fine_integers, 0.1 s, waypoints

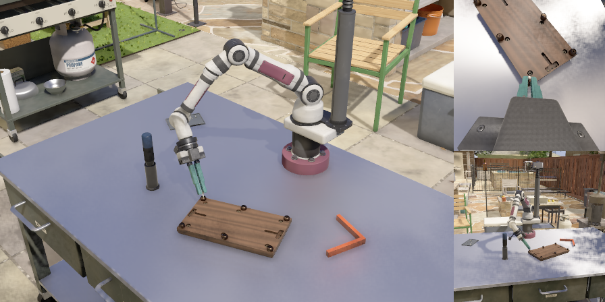R 429 -80 56, 18 57 -80, 97 -26 3, 6. Camera 1370 1070 1114, -58 -63 -52, -72 69 -3
42913,-8037,5603,-21228,-16465,-7246,597

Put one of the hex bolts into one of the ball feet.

42895,-7935,5219,-21207,-16388,-7162,0
